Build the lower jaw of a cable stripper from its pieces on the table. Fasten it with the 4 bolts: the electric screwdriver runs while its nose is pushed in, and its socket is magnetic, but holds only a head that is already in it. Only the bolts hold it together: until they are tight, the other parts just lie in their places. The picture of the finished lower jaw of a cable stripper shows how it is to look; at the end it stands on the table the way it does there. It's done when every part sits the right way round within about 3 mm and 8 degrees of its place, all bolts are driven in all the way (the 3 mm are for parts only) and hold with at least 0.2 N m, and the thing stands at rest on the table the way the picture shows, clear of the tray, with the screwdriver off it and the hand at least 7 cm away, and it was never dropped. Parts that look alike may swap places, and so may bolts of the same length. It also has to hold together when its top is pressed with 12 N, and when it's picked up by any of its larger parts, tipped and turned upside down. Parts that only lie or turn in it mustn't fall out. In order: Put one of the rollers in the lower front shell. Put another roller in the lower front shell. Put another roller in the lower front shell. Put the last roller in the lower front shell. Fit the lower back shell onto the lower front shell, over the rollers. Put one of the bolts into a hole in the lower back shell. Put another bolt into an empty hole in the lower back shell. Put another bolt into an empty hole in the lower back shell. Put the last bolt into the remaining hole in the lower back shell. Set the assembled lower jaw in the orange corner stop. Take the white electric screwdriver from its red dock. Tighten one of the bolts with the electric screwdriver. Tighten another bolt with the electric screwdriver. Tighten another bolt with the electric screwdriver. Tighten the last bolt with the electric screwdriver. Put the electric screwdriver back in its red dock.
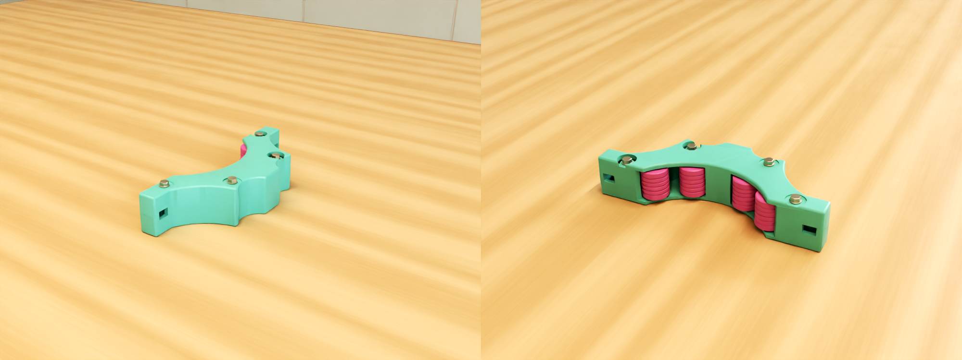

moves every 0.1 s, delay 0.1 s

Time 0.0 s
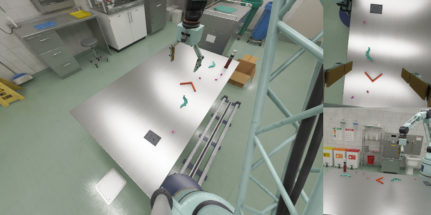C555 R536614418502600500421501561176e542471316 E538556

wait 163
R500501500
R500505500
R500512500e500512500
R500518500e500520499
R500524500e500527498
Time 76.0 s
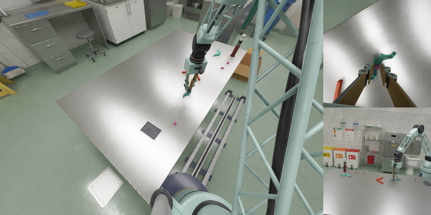C555 R553656409502600501403502474027e551484330 E538556

R500492500
R500485500
R500480499501497502500
R500479497503493504500
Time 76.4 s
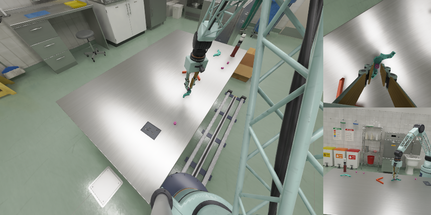C555 R553652409501600502404502474027e551482328 E538556

R501479492504490506500
R501483486505488507509
R501486481506487508500
R501489477506487509500
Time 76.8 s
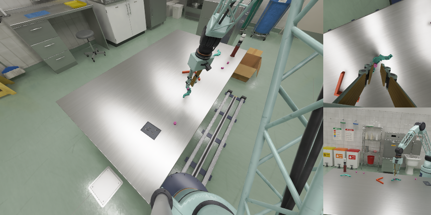C555 R554644404493599508409497459027e554475320 E538556

R502492476505487509500
R502494477505487509500
R501496477504487509500
R502497477504487509500
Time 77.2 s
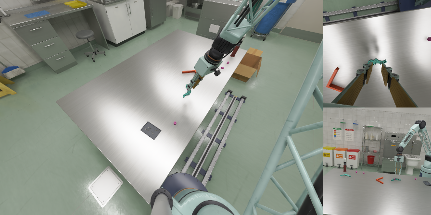C555 R554641395481597514418492443036e561468310 E538556

R502498476505487509500
R502498475505487509500
R501499473505486509500
R502500473505486509500
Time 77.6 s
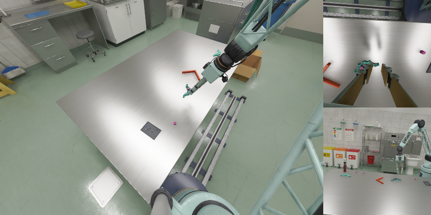C555 R555640383466592517434489426036e569465305 E538556

R502500472505486510500
R502500472505485510500
R501501472505485509500
R501501472505485509500
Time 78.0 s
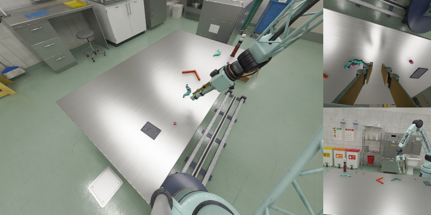C555 R556640371451586516453489412036e577465303 E538556

R501501472505485510500
R502501473505485510500
R501502472505485510500
R501503473505485509500
